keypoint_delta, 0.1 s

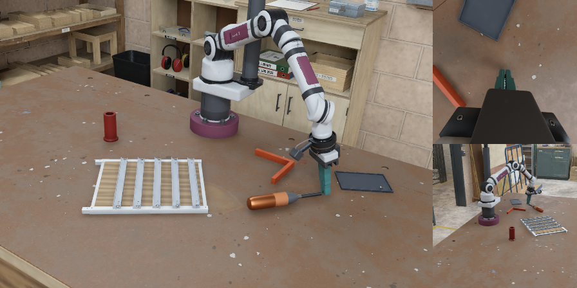R 335 660 1047, 23 97 8, 34 0 -94, 2. Camera 690, 3 46 89, 100 -6 0

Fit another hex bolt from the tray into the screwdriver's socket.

R499501504501499496498499505
